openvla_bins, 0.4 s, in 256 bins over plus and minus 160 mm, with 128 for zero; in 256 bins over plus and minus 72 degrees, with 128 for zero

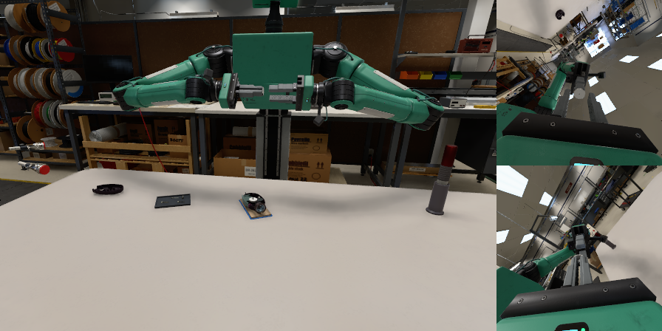R 34 -237 839, 99 6 -16, -12 90 -43, 5. L 78 -227 831, -99 -5 16, -12 -44 -89, 35. Base. Camera 1170, 0 -95 -33

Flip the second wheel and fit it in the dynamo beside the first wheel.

128 128 128 128 128 128 0 126 127 128 128 128 128 23 128 128 128
